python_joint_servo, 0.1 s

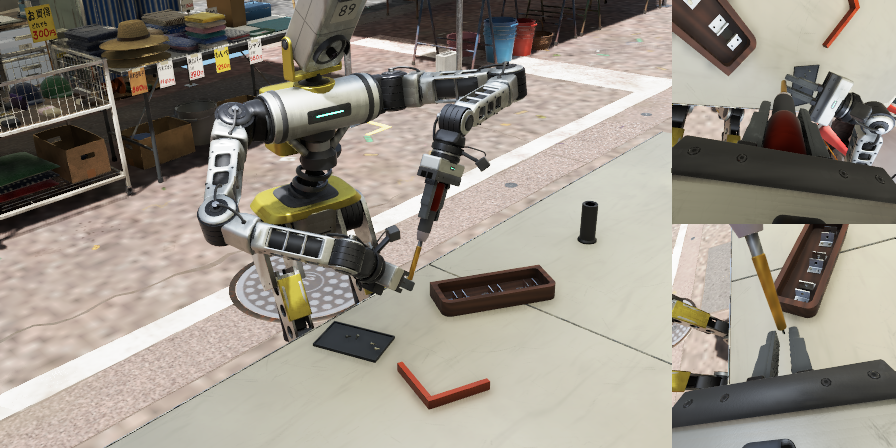R joints 63 32 -75 74 -62 66 -77, 480 -37 97, -19 75 -64, 97 24 0, 14. L joints 99 39 -95 105 -80 61 87, 457 45 230, 15 -45 -88, 33 -82 47, 34. Torso joints 385. Base. Camera 1668 -807 930, -80 41 -43, 48 87 -6
right.servo_j([1.106, 0.557, -1.306, 1.287, -1.089, 1.155, -1.350])
right.gripper.move(0.014)
left.servo_j([1.735, 0.676, -1.659, 1.840, -1.394, 1.069, 1.515])
left.gripper.move(0.034)
torso.move(0.385)
base.move(0.000, 0.000, 0.000)

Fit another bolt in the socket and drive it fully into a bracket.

right.servo_j([1.116, 0.572, -1.300, 1.288, -1.081, 1.173, -1.341])
left.servo_j([1.745, 0.686, -1.651, 1.840, -1.377, 1.089, 1.505])
left.gripper.move(0.025)
